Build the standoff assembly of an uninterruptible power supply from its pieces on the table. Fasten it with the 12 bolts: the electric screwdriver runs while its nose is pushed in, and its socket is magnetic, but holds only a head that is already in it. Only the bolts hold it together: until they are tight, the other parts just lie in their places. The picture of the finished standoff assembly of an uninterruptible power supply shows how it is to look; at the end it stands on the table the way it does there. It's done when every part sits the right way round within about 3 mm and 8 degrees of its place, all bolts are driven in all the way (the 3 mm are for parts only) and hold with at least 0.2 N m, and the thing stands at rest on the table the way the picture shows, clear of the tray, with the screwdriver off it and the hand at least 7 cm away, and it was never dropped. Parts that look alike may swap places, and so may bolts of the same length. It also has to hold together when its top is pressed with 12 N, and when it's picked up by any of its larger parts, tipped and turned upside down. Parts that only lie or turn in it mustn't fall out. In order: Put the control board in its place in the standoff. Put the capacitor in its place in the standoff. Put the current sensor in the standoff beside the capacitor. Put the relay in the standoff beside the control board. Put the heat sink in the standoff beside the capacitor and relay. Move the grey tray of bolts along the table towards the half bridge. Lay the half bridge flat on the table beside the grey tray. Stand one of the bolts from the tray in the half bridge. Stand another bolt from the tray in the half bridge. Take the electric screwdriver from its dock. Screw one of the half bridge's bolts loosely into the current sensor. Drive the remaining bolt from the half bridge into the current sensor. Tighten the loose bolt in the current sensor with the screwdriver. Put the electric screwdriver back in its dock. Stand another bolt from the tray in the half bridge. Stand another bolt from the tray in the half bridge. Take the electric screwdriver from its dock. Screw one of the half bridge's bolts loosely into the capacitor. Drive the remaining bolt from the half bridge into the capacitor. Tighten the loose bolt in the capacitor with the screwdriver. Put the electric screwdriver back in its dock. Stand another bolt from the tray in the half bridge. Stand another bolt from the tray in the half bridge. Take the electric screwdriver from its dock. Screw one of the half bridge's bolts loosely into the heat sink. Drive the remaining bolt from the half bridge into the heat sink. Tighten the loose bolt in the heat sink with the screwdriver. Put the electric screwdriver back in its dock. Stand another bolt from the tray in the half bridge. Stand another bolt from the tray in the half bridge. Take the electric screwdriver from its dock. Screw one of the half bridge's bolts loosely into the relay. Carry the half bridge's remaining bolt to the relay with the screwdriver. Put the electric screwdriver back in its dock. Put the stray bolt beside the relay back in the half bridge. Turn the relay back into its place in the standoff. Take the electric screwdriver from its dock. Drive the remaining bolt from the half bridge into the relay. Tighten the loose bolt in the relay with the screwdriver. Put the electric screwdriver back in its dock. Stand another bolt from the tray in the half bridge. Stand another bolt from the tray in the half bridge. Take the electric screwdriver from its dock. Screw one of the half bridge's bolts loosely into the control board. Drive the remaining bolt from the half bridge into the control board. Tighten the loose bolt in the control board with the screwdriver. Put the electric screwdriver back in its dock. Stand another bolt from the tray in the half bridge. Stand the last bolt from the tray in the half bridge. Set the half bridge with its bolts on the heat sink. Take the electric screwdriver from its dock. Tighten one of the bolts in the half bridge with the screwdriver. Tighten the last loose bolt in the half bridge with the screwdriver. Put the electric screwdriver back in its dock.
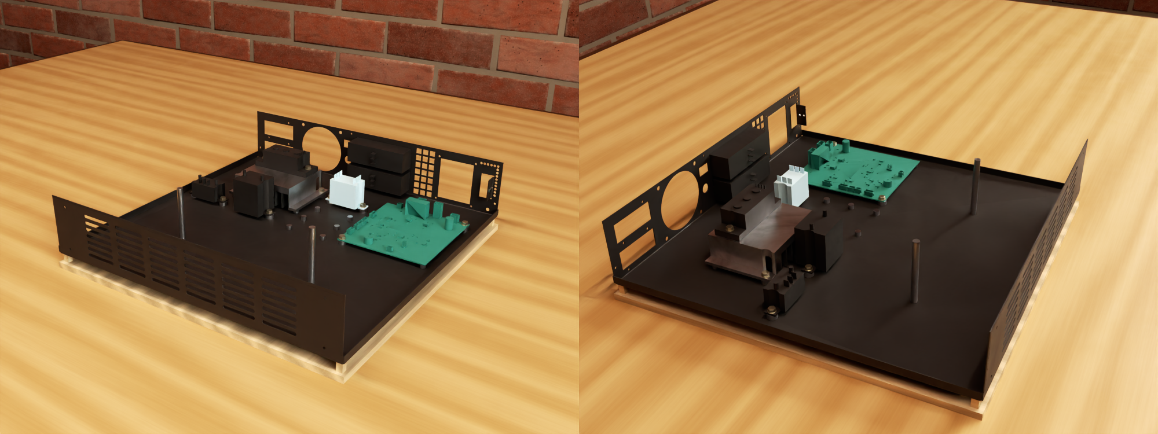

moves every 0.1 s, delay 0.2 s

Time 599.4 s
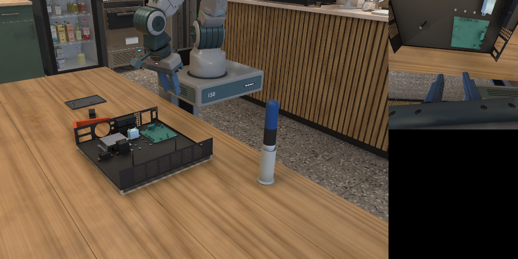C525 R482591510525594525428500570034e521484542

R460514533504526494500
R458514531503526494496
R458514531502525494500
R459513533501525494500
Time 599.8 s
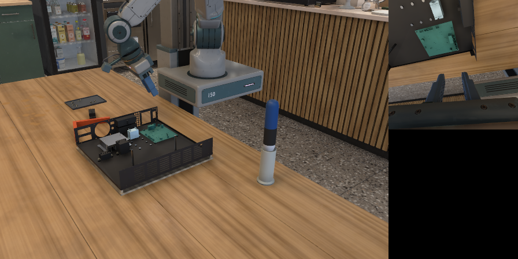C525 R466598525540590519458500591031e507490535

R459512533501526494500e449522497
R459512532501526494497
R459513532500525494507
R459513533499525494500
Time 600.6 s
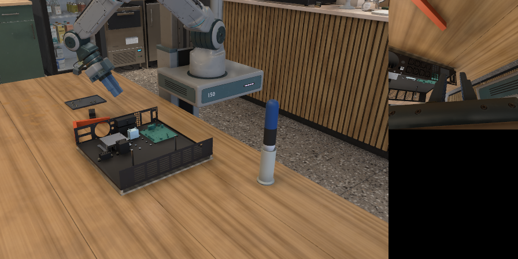C525 R432608551558580483529500596024e464508538

R457514532496526495504
R456513531496526495490
R454513532495526496500
R453514531495526496500
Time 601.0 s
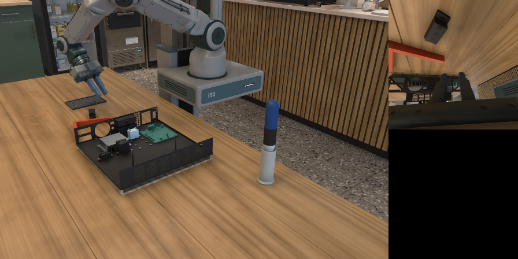C525 R414614564554574459561499579018e444520551

R453515531494526497500
R454515531494525497500e477521554
R461517526495521498500
R471518519497516499500
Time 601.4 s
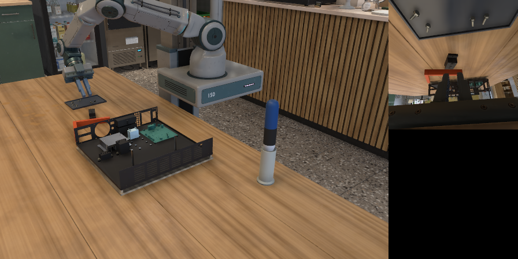C525 R398619576542568439583499556014e430531570

R484518508498510500500
R494514502
R499508500
hold
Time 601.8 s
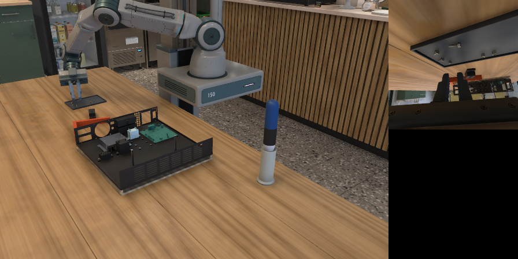C525 R384626586526562426595499532014e424539585

R500500499
hold
hold
hold
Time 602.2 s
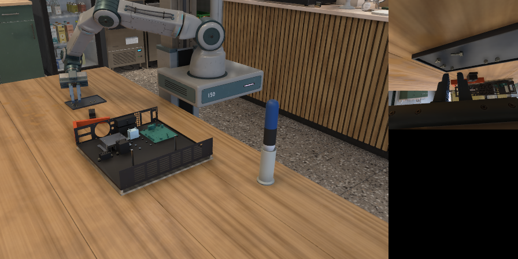C525 R383629586524562425595500530014e424541585

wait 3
R500501500500501500503
R500502500500503500500
R500504499500507500495
R499505499500509500500
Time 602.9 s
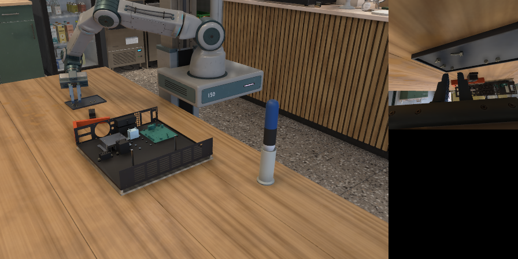C525 R383629585523562425596500529017e424540585

R499507499500509500500
R499506499500506500500
R500505500
R500503500
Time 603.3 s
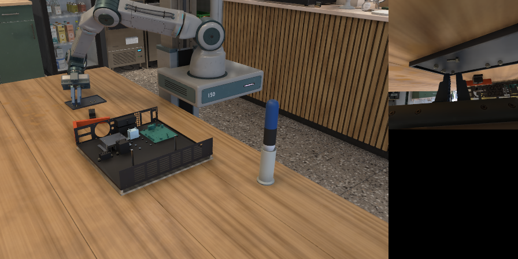C525 R383631585514562423598500518010e424539585

R500503500
hold
hold
hold
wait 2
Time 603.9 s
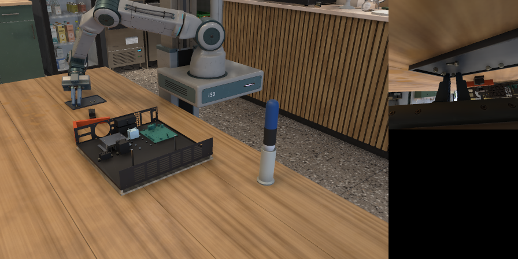C525 R382632585514562422599500517010e424540585

hold
R501501499
R501500499
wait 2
R500499500501500500490
hold
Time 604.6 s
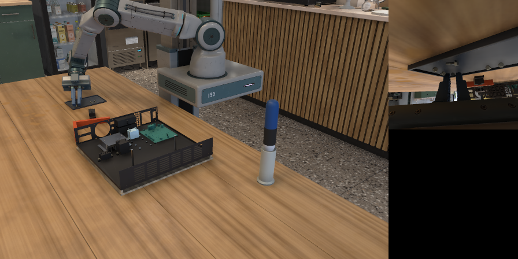C525 R383632585514562423599500517010e424540585

hold
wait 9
R500498500
R500492500
R502487500500498501500
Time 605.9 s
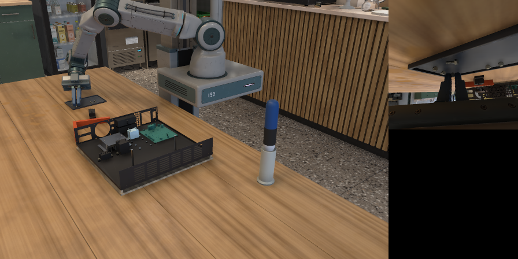C525 R383632585514563423599499517006e424539584

R504484500503493501500
R505487500506486502500
R507493499509479503500
R509500499510474504500
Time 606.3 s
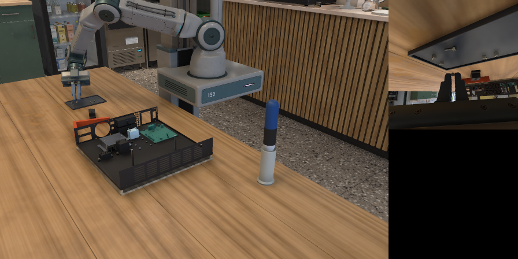C525 R383628585516564424598500521006e425536583

R510501499511472505500e504504474
R509501500511472506500
R509501499510472508500
R508501500509472509500
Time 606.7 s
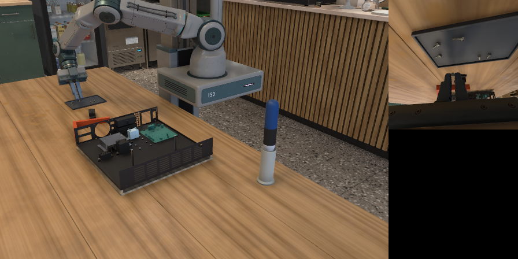C525 R387626585536576446583500556006e427536576

R507500500508472509500
R506500500507472510500
R506500501506472511500
R505500500505472512500
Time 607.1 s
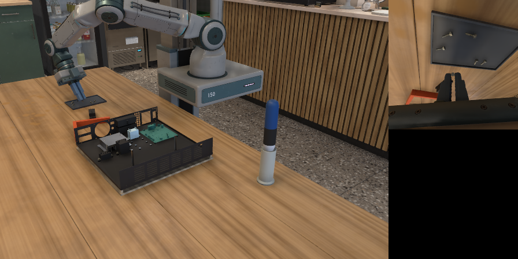C525 R390626585543586472555500584006e431534565

R504500499504472512500e519487473
R503500498503472512500
R503500498502472512500
R503499497500473512500
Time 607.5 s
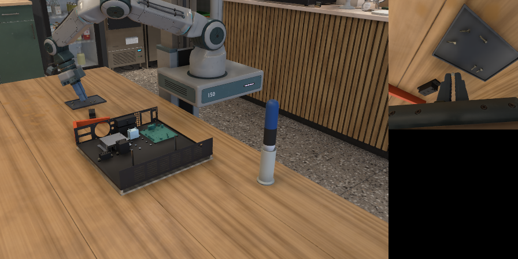C525 R391627585534594493518501598006e437528554

R503499497499472512500
R503500496498472512500
R503499495496472512500
R503498495495473512500e514474506
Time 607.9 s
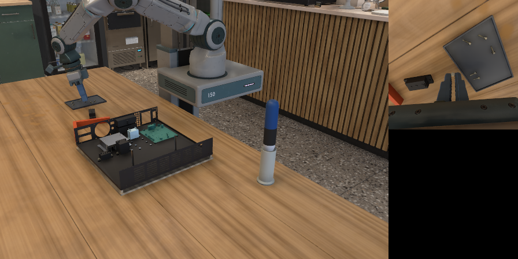C525 R392626584518598504478501598006e445520548

R503498495494472511500
R504499493493472510500
R504499494492472509500
R504498494491472509500
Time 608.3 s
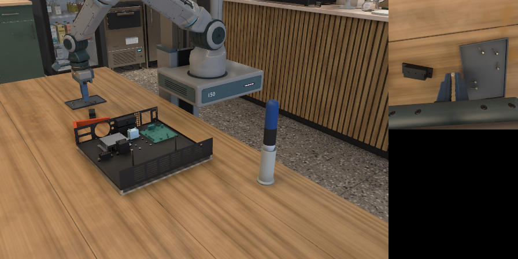C525 R393626581501600500442501581006e451510551

R505498493490472508500
R505498492489472507500
R506498492489472505500
R506498492488472504500
